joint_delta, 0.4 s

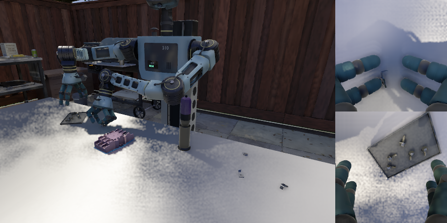R joints 55 78 -53 120 85 -96 29, 401 -331 91, 0 0 -100, 99 17 0, 112, tips 19 -66 131, 19 66 131, -19 66 131, -19 -66 131. L joints 57 -8 -79 83 31 -97 173, 447 -123 10, 41 2 -91, 5 -100 0, 25, tips 19 21 109, 19 -21 109, -19 -21 109, -19 21 109. Torso joints 590. Base. Camera 1003 543 375, -82 -46 -34, -49 87 1

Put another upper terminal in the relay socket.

Rt500500500i500500500m500500500r500500500 L501476499464496513495499t500500500i500500500m500500500r500500500 B500500500
